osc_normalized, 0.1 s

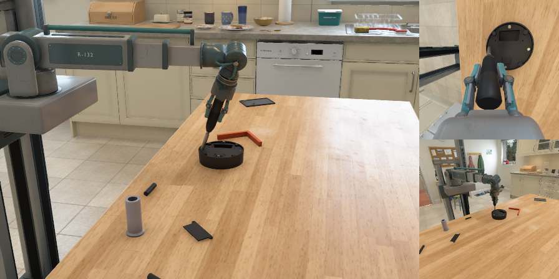R 570 203 180, -35 23 -91, 93 14 -33, 33. Base. Camera 945 -1278 674, -24 90 -36, 97 25 -2

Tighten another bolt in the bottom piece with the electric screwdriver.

[0.001, -0.001, 0.017, 0.000, 0.000, 0.000, 0.99, 0.000, 0.000, 0.000]
